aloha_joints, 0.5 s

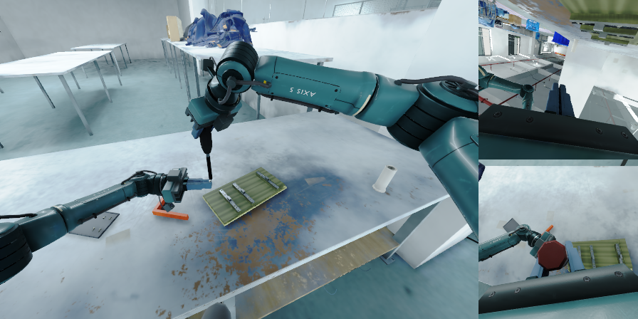R joints 103 20 -85 91 -100 67 37, 551 43 1091, 50 40 -77, 63 -78 0, 30. L joints 64 31 -84 58 -7 68 71, 541 45 916, -9 -100 1, 100 -9 -1, 2. Torso joints 353. Base. Camera 117 -9 1299, 82 -8 -57, -10 -99 0
[1.126, 0.540, -1.472, 1.020, -0.130, 1.184, 1.238, 0.01, 1.800, 0.351, -1.480, 1.588, -1.745, 1.161, 0.638, 0.27, 0.353, 0.000, 0.000, 0.000]

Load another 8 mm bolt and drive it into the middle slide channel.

[1.129, 0.544, -1.472, 1.028, -0.132, 1.178, 1.238, 0.00, 1.799, 0.337, -1.481, 1.581, -1.750, 1.161, 0.645, 0.01, 0.354, 0.000, 0.000, 0.000]
